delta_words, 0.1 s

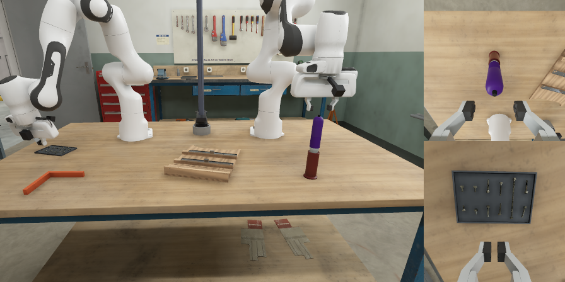R -741 360 1010, 6 97 24, 97 -1 -23, 8. L 358 167 810, 0 100 0, -100 0 -4, 54. Camera 1186, 0 33 94, 100 0 0

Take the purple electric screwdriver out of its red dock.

R left 3 down 3 away 4 cw 1 open 1 L right 0 tipaway 0
